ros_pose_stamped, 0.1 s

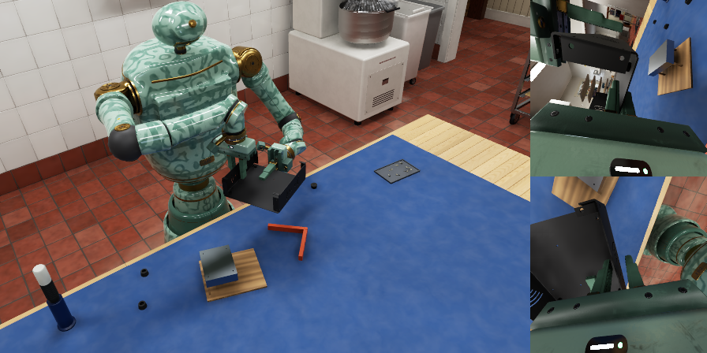R 421 -30 243, 0 0 -100, -90 -43 0, 24. L 464 30 218, 43 -90 -1, -1 0 -100, 1. Base. Camera 1364 -574 1008, -67 46 -59, 59 81 -5
right_pose: {position: {x: 0.4211, y: -0.0304, z: 0.2434}, orientation: {x: -0.845, y: 0.535, z: 0.002, w: 0.001}}
right_gripper: {position: 0.0243}
left_pose: {position: {x: 0.4639, y: 0.0303, z: 0.2184}, orientation: {x: -0.158, y: 0.692, z: -0.688, w: 0.152}}
left_gripper: {position: 0.0012}
base: {forward: 0.0000, left: 0.0000, turn_left: 0.000}

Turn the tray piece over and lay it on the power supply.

right_pose: {position: {x: 0.4208, y: -0.0298, z: 0.2469}, orientation: {x: -0.845, y: 0.535, z: 0.001, w: 0.001}}
left_pose: {position: {x: 0.4636, y: 0.0299, z: 0.2203}, orientation: {x: -0.155, y: 0.688, z: -0.691, w: 0.155}}
left_gripper: {position: 0.0000}
base: {forward: 0.0000, left: -0.0002, turn_left: 0.000}
